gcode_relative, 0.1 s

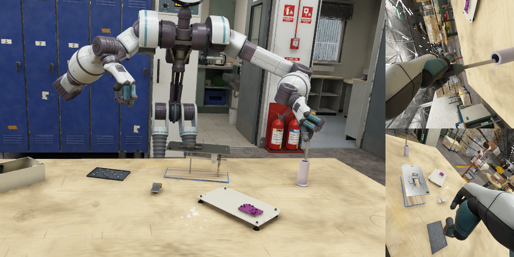R 600 -306 275, 0 0 -100, 87 50 0, 16, tips 24 33 133, 25 83 135, 9 54 93. L 799 465 242, 56 73 -39, -80 59 -5, 0, tips 84 -118 98, 31 -55 101, 7 -50 80. Base. Camera 1966 -312 532, -95 20 -24, 19 98 6

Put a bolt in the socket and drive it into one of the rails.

T1 G91 G1 X0.0 Y0.0 Z0.0 A0.0 B0.0 C0.0 S15.3
T2 G91 G1 X0.2 Y-0.4 Z8.0
